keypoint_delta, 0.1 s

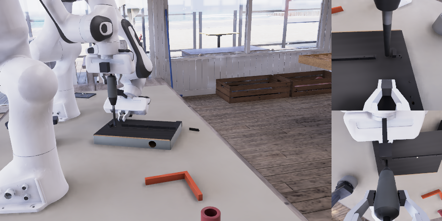R -223 256 1184, 0 100 0, 94 0 -34, 38. L -204 432 1243, -24 57 -78, -96 0 29, 0. Camera 486, -1 31 95, 100 4 0

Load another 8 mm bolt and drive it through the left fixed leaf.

R500500500535500487464500513 L500500500496501501504501499
